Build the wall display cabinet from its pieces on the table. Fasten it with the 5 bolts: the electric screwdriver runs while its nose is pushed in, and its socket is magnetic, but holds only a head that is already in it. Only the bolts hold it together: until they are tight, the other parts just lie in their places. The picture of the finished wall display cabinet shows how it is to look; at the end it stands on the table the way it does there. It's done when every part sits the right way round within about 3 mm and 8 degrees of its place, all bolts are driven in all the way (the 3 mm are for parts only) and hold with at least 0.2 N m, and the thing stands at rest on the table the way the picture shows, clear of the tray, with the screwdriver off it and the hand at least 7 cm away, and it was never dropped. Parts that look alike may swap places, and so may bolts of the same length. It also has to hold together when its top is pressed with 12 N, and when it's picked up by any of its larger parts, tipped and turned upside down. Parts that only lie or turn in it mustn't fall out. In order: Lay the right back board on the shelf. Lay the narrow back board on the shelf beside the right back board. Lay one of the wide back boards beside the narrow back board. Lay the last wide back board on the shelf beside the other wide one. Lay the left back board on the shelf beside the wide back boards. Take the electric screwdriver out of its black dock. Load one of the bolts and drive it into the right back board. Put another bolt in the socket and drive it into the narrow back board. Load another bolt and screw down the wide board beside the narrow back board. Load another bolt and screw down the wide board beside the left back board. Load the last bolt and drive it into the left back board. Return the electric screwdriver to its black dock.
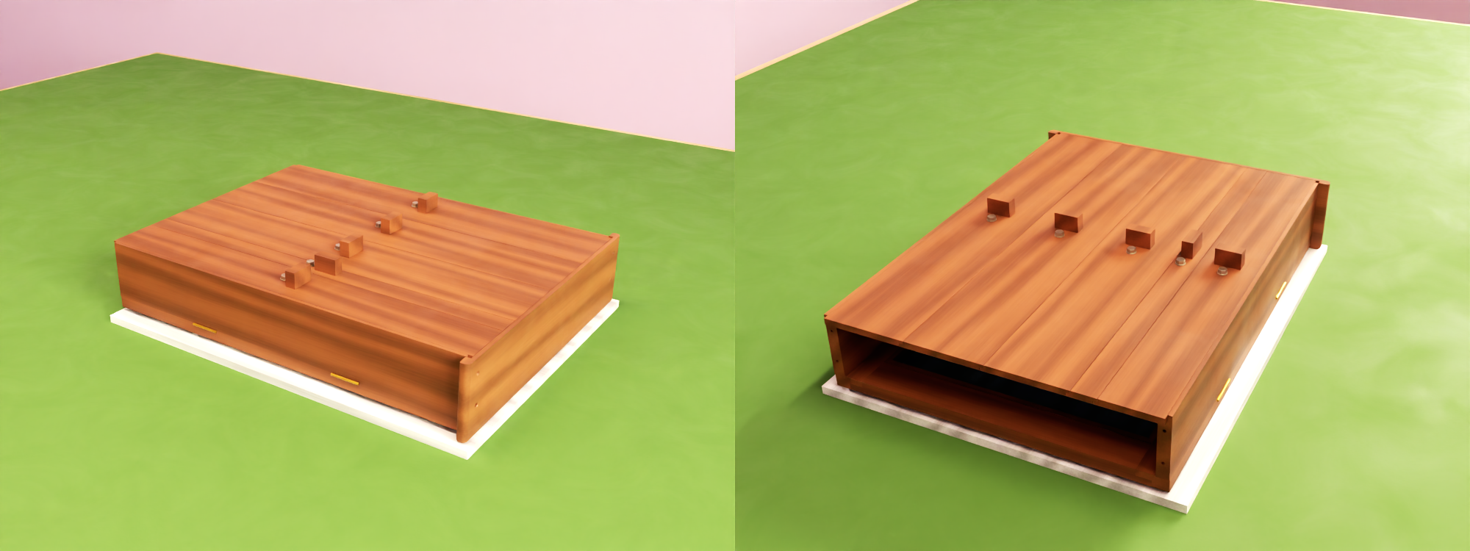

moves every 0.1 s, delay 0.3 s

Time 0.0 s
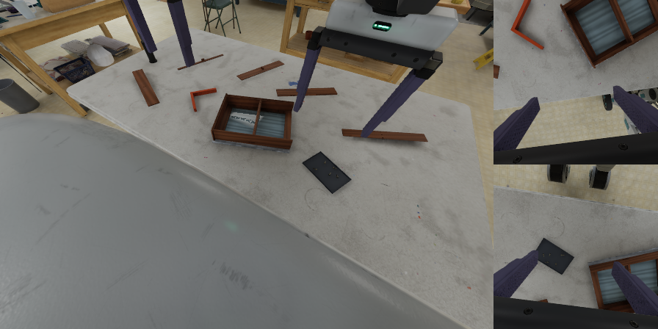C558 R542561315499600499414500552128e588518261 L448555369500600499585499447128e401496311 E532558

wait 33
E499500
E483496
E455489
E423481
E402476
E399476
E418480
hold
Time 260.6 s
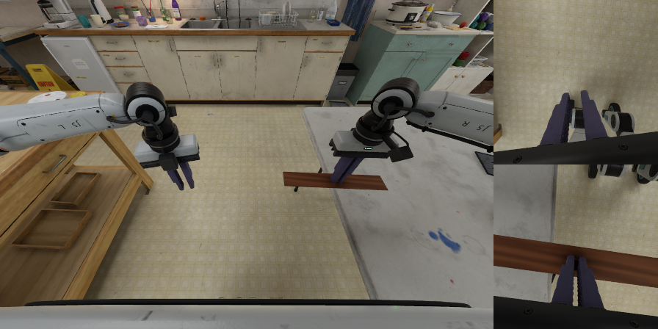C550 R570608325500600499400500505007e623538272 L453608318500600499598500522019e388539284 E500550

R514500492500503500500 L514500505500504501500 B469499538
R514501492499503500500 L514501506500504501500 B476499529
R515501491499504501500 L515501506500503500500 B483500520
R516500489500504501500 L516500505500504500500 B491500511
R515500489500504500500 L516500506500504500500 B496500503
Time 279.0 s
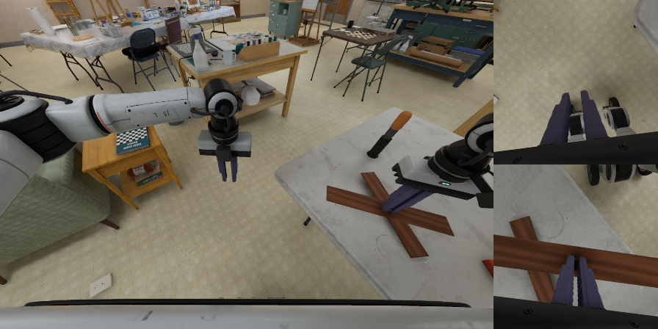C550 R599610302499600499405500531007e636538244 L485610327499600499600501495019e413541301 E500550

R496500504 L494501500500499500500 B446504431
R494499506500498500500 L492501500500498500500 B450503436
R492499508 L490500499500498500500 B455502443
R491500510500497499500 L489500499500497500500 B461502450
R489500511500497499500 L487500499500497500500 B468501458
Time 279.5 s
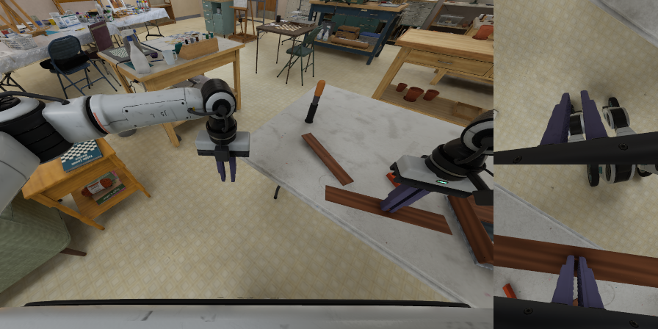C550 R598610303499600498405500530007e636538244 L483610327500600498600500496019e413541300 E500550

R487500511500497500500 L485501498500497500500 B474501466
R487500512500496500500 L484501498500496500500 B481500476
R486500513500496500500 L484501497500496499500 B488500485
R485500514500496500500 L484500498499496499500 B496500493
R487500512499497500500e495498516 L486500498499497500500 B504500493
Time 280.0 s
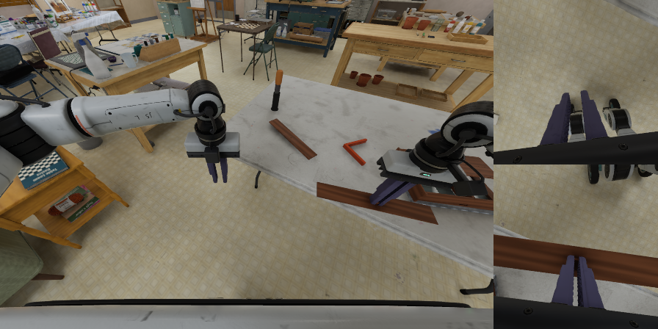C550 R592610308500600499403500525007e635539248 L477610325499600499600501502019e409541298 E500550

B513500485
R504501497500501501500 L505501502500501500500 B523499473
R512502490500503501500 L513502504500503500500 B532499461
R515501487500504501500 L517500505500504501500 B540498451
R514501486500505500500 L517500504500505501500 B547498443
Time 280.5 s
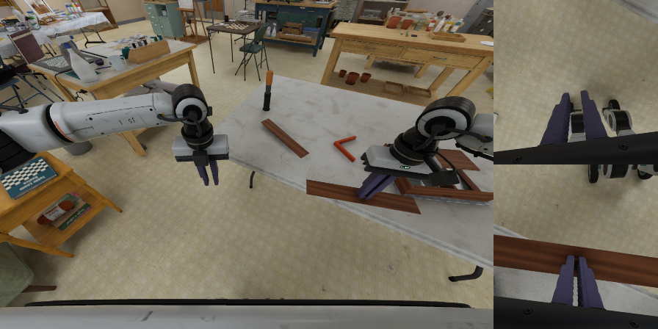C550 R587611313500600499402500520007e632540254 L471611324500600499600500507019e402542292 E500550

R513500487500504500500 L516500504500505500500 B552497436
R511500488499503500500 L514501503500504500500 B557496430
R509500489499503500500 L512500502500503500500 B561496425
R507501492499503500500 L509500502500502500500 B563496422
R505500495500502500500 L506500501 B563495422
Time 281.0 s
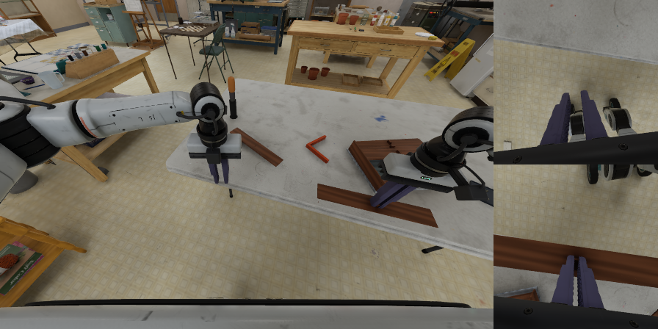C550 R594611306499600499404499527007e635539244 L479611326500600499600500499019e408542292 E500550

R503500497 L503500500500501500500 B562495424
B560496426
R498500502 L498500500501499500500 B557496430
R496500504500499500500 L495500499 B552497436
R494500507500497500500 L492499498500498500500 B546497444
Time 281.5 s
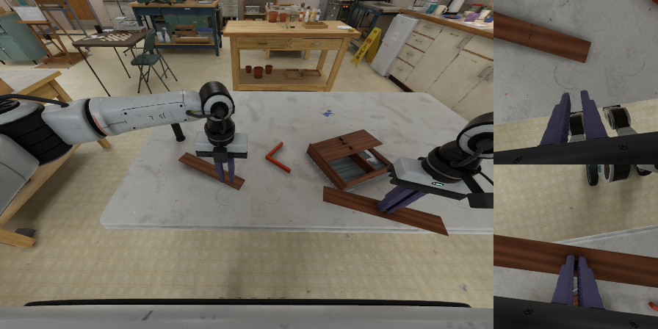C550 R597611302499600499405499531007e636538239 L482611327500600498600500495019e412542293 E500550

R492499509500497500500 L489499498500497500500 B538498453
R490499511500497499500 L487499497500496500500 B530499463
R488499512500496499500 L485500496500496500500 B521500474
R485499514501495500500 L483500495500496500500 B512500485
R484499515501495500500 L482500495501495500500
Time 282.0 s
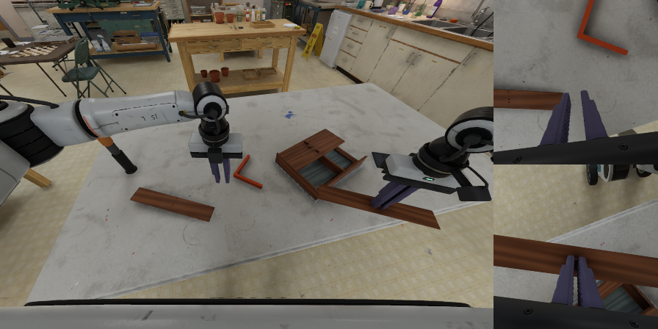C550 R594611306499600499404500527007e635539242 L478611326499600498600500499019e410542295 E500550

R485499513501496500500 L483499495501495500500
R489499510500497500500 L487499496500497500500
R494500506500498500500 L493500498499498500500
hold
hold
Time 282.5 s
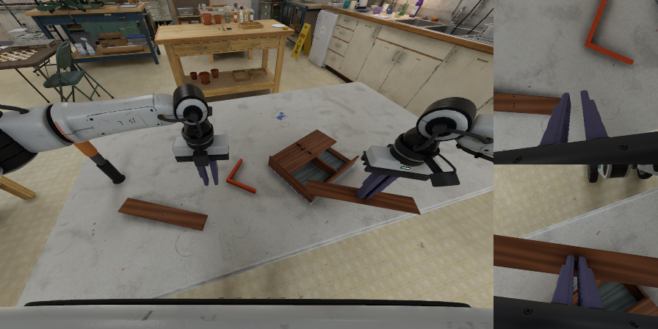C550 R586611314500600499402500519007e633541253 L470611324500600499600500508019e403542295 E500550

R500500500
hold
hold
hold
hold
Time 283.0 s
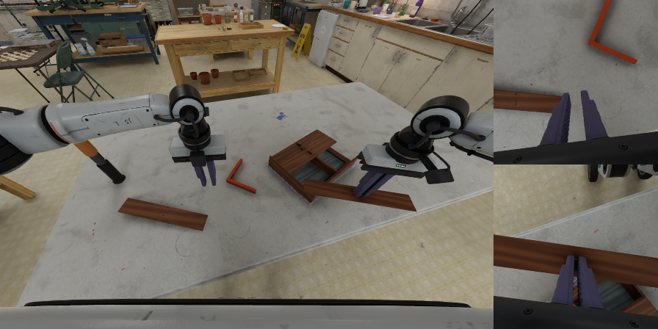C550 R585611315500600499402500518007e632541255 L469611323500600498600500509019e401542294 E500550

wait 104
R499500502500502500500
R499500504500506500500
R498501508500511500500
R497502513500517500500
R497502519500524500500
R497503523500530500500
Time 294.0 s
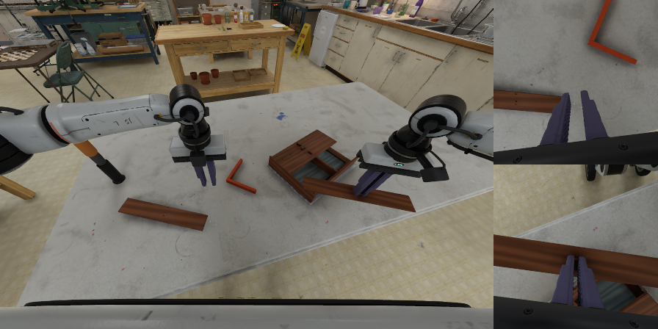C550 R585612316500600499403500524007e631541256 L469611323500600498600501509019e402542294 E500550

R496504525501534500500
R495504527501536500500
R495504527501536500500
R495504527501535500500
R495503527501534500500
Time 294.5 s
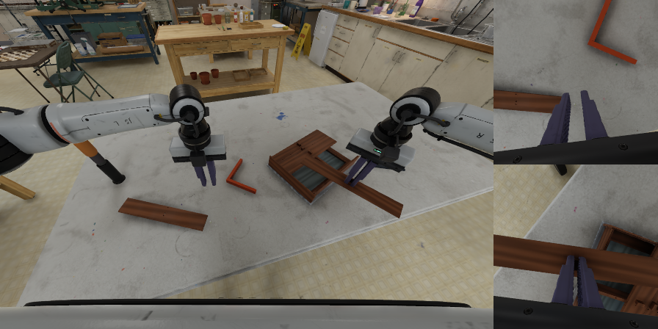C550 R583613327499600499429500570007e627543265 L469611323500600498600501509019e402542294 E500550

R495503526501534500500e485500519
R495504526501534500500
R496504526501534500500
R496504525500534500500
R495503525501534500500
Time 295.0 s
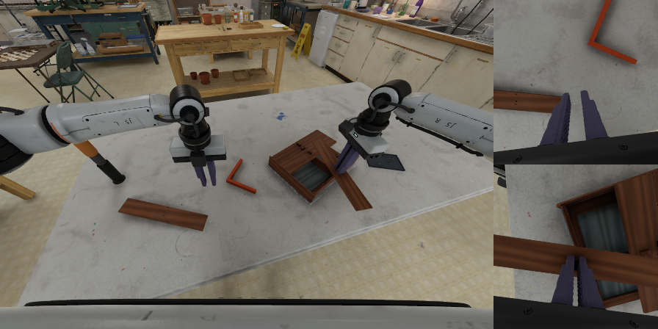C550 R580616341499600500487500599007e619546276 L469612323500600498600501509019e402542294 E500550

R495504526501535500500
R495505526501535500500
R496507523501531500500
R497509518501525500500
R498510513501518500500
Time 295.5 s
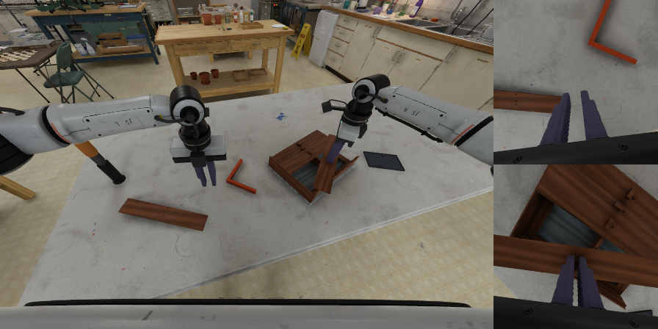C550 R577618355499600500551501586007e608547286 L469612323500600498600501509019e402542294 E500550

R498510509501512500500
R499508504500506500500
R500507501
hold
hold
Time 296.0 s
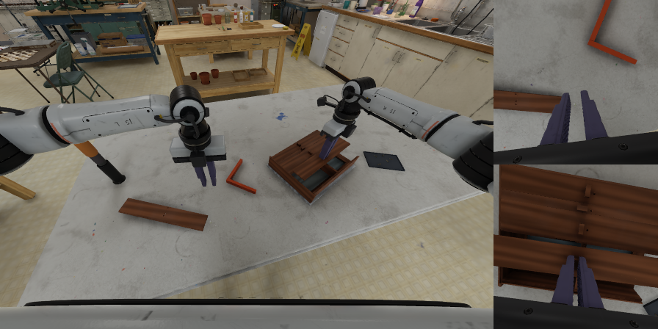C550 R575623362499600501579500562007e599550292 L469612323500600498600501509019e402542294 E500550

R500500500
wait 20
R500503500
R500506501500500499500
R500509501
R501509501
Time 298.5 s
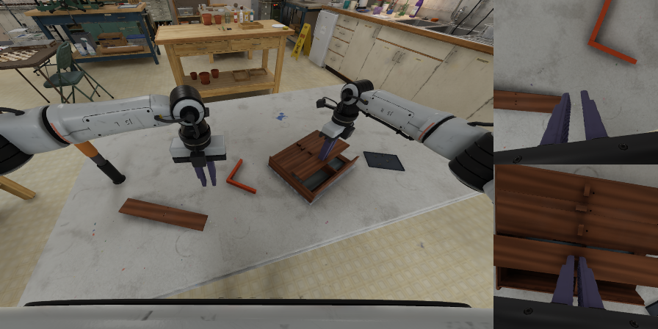C550 R575625363499600501579500562007e599551292 L469612323500600498600501509019e402542294 E500550

R501506500
R500504500
R499503500
R498502500
R498501501
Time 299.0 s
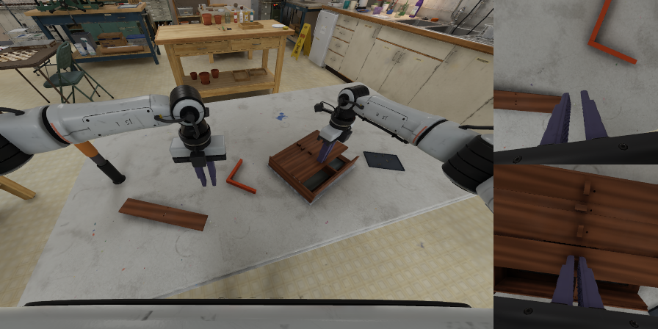C550 R576629363500600501579500562007e597552292 L469612323500600498600501509019e401542294 E500550

R498501501
R498501501
hold
R499502501
hold
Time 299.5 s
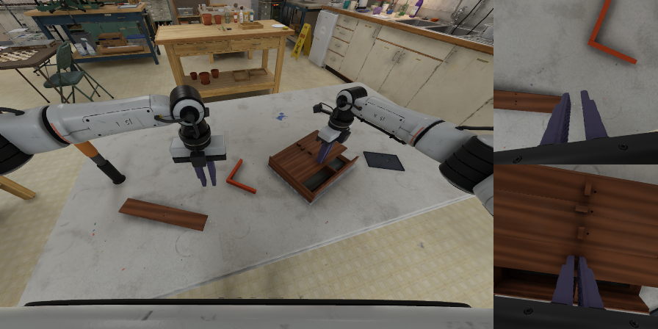C550 R575630363500600501579500561007e597553293 L469612324500600498600501509019e402542294 E500550

hold
R499502501500500500500
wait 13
R499502501
hold
hold
hold
R499502501501500500514
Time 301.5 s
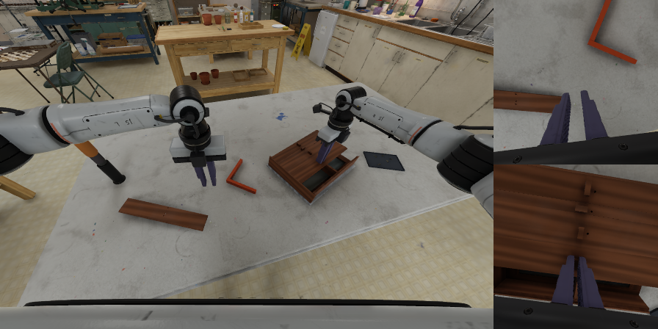C550 R575630363500600500579500561007e596553293 L469612324500600498600501509019e402542294 E500550

R499502501501500500512
hold
hold
hold
hold
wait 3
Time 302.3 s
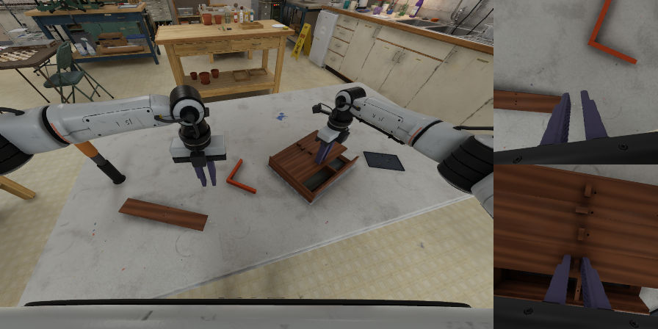C550 R575630363500600501579499561019e596553293 L469612324500600498600501509019e402542294 E500550

R501499500
R501495500
R500487500
R499481501
R499481501
R500486500
hold
R500498500
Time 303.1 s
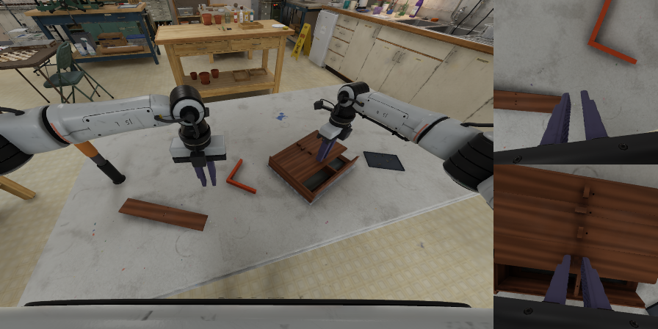C550 R575625363500600501579499561019e597551293 L469612323500600498600501509019e402542294 E500550

hold
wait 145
L500500500500500500512
L497501499500498500500
L493502498500495500525
L485504497500490501500
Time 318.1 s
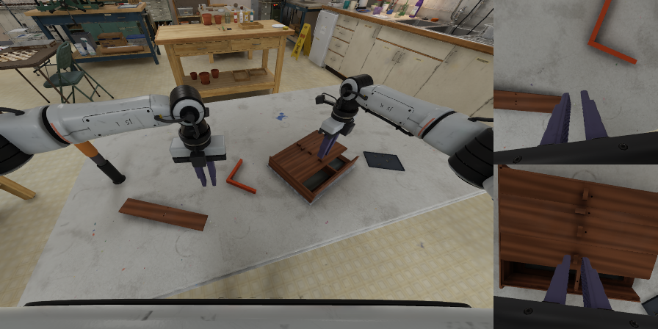C550 R575622363500600501579499561019e598549293 L469612323500600498600501509019e402542294 E500550

L476506497501484501536
L467508495501478501500
L461509493501474501513
L456509492501471501500
L452510491501468501512
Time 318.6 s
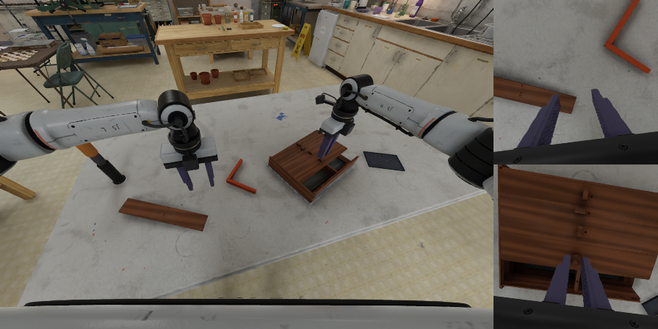C550 R575622363500600501579499561019e598549293 L460614322499600499596501528055e396543291 E500550

L451510492501468502500
L453510493502470502505
L455510493502471502500
L456509493502472501500
L462508494502475501500
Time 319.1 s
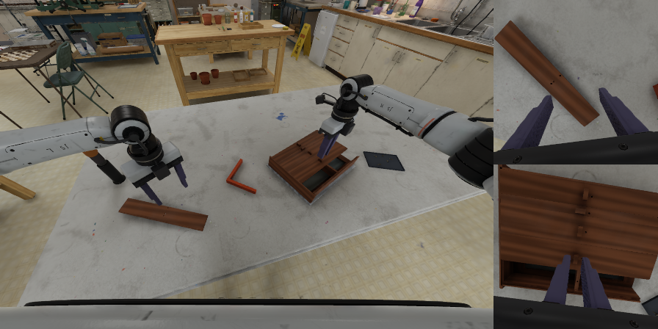C550 R575622363500600501579499561019e598549293 L436619317497600500565502576086e380545276 E500550

L468506494501479501500
L477504495501486501500
L486503498501491501500
L494502500
L498501500500499500500
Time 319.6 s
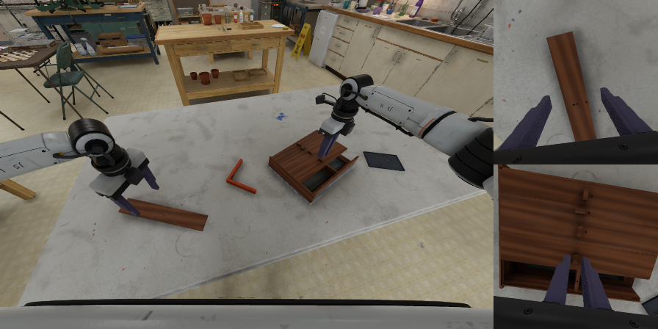C550 R575622363500600501579499561019e598549293 L416623313495600501524500597085e370545260 E500550

hold
hold
hold
hold
hold
hold
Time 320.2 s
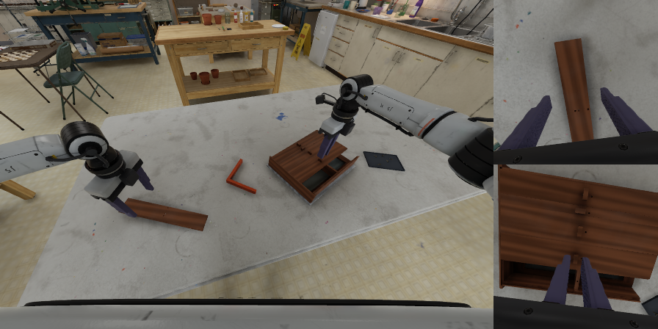C550 R575622363500600501579499561019e598549293 L413624313494600502519499598085e369544258 E500550

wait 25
L500502500500500500492
L499507500
L498516499500500500487
L497524499
L497528499
L497526500
L497522500
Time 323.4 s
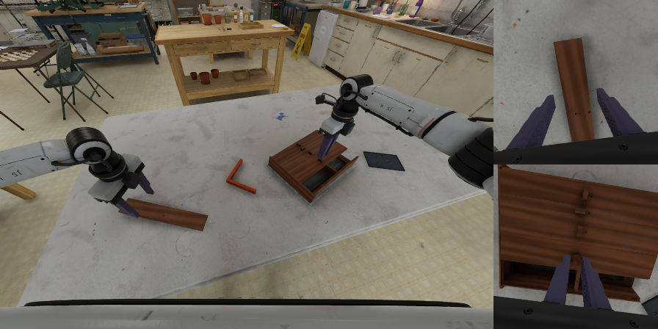C550 R575622363500600501579499561019e598549293 L413629313494600502519499598072e369545258 E500550

L499517500
L500512501
L500507501
L500504500
L500502500e500497503
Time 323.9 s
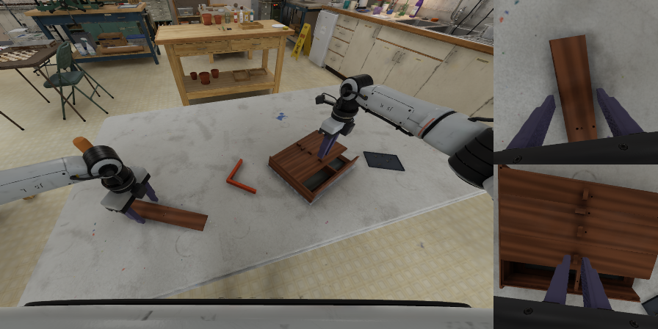C550 R575622363500600501579499561019e598549293 L411641313494600502519499598072e370549259 E500550

Re500499500
Le500499500
L499500499500500501500
L499501499
L500499501500500500460
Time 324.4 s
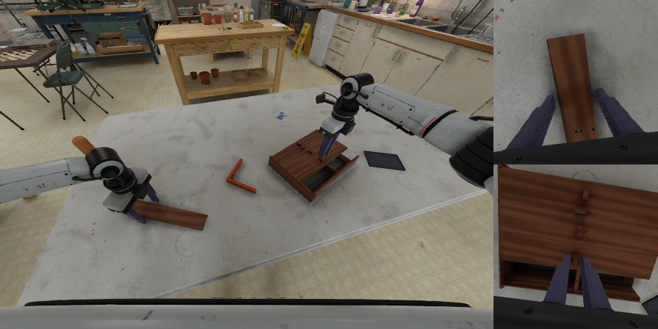C550 R575621363500600501579499561019e598549293 L411642313494600502519499598072e370549260 E500550

L501500500500500500460
L500500500500500500460
L500500500500500500460
L500500500500500500490
L500500500500500500490
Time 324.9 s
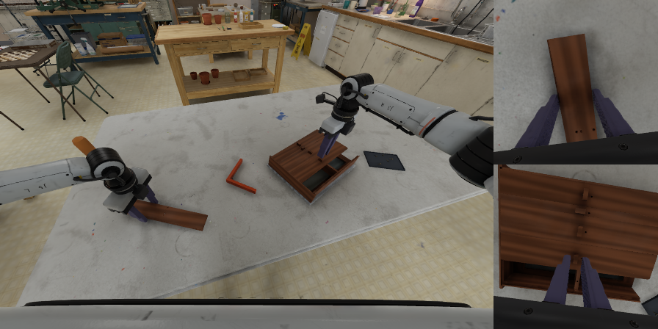C550 R575621363500600501579499561019e598549293 L411642313493600502519500598056e370549260 E500550

L500500500500500500490
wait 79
R500500500500500500505
R499499499500500501500 L500498500
R496498497500499503504 L500495500
R493496495500497506500 L503489501500499498500
R489494493500495508500 L506485501500497497500
R484490490501493512500 L513480500500493494500
R478487487501491515503 L522477498500489489500
R475484484502489518500 L531475499499484484500
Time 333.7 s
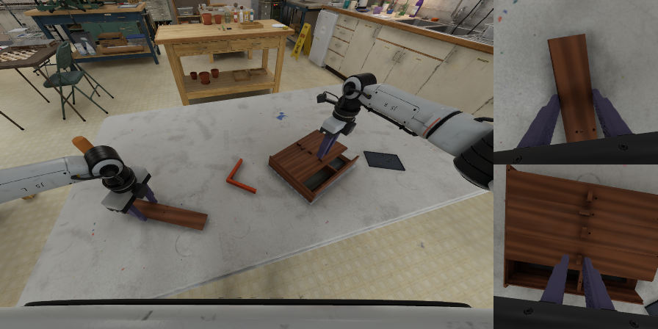C550 R573620362496600501578503563024e600549292 L412640313494600502518499598055e370548259 E500550

R472482482503489520506 L538475500497480480500
R472481482504489521500 L543474500495478478500
R473481481504489521500 L545473499493477477500
R473480482505489521500 L545472499491477476500
R473479482506489522504 L545471499490478476500
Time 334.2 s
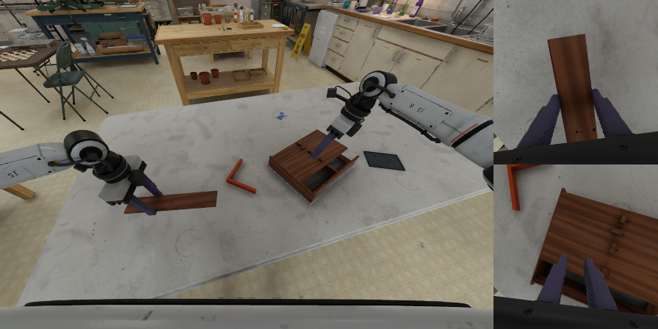C550 R561613355467594501562520576029e609551285 L425627313517599502493499600055e368546256 E500550

R471478481508490523500 L544471498488479477500
R470477480509490523500 L543472498487481478500
R472476480509491523500e510511482 L542472498485483478500e501501501
R473477482509492522504 L542471499483483477500
R474478483510493521500 L543470500481484476500
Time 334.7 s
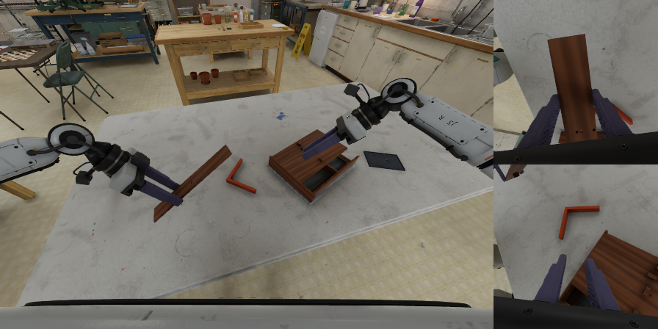C550 R546602345432574501534530589033e617556275 L450612313556583502457527586055e367546253 E500550

R474478482510494521500 L544470500480486476500
R475477482511495521500 L544469500479488476500
R476478482511496521500 L543468500478489477500
R478479483511497520500 L542469500477491477500
R481480485510498519505 L541470499477493477500
